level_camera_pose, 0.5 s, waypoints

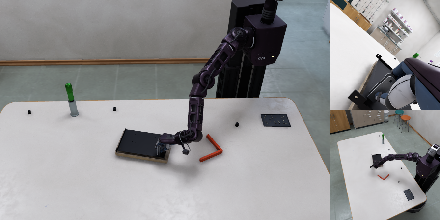R -18 1259 1135, -41 91 7, -89 -41 18, 2, tips 14 29 104, 14 49 104, 6 37 53, -9 36 47, -18 35 43. Base. Camera 1328, 0 66 75, 100 -1 0
R495815534459591507411459518002t500500500i500500500m500500500r500500500l500500500 B500500500

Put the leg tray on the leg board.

R495816534458590508412457519000t502530485i505470482m500500501
